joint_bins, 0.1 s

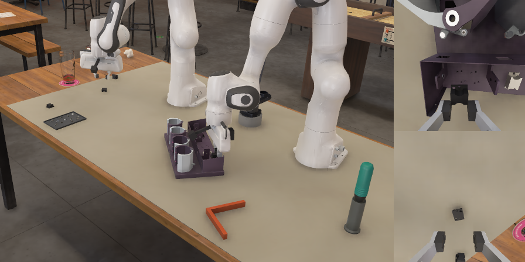R joints -36 7 -18 157 9 16 83, 276 -688 83, 0 -1 -100, 56 -83 1, 40. L joints 50 9 -18 157 -21 14 17, 387 156 72, 8 11 -99, -57 -81 -14, 22. Camera 1479 1068 888, -65 -61 -46, -70 72 4

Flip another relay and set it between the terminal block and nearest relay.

126 129 130 128 129 127 117 133 127 132 129 127 129 125 128 46
